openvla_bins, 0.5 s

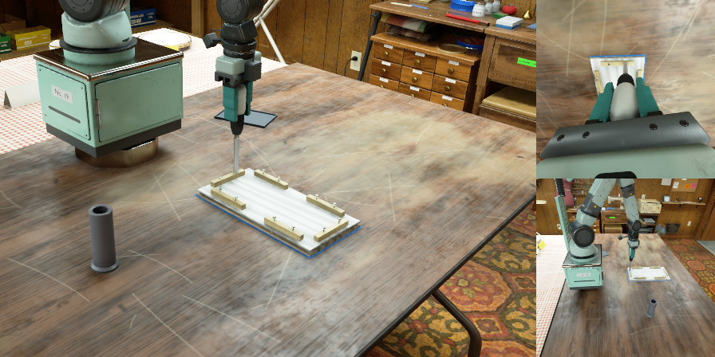R -64 -139 1323, -5 89 46, 56 -36 75, 35. Camera 655, 5 -89 -46

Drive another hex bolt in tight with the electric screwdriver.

128 128 128 128 128 128 67
